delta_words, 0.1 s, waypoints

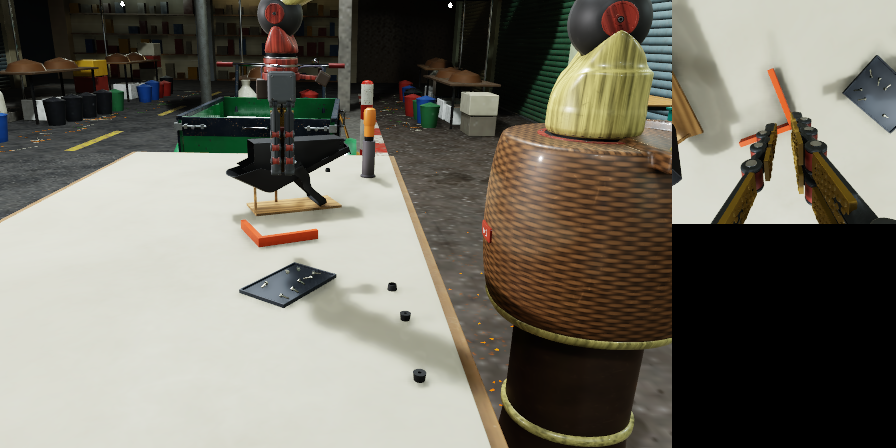R -103 232 1077, 0 100 1, 11 1 -99, 17. Base. Camera 400, 0 31 95, 100 -1 0

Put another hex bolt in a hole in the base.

R right 1 down 12 near 32 cw 7 open 10 B500501500
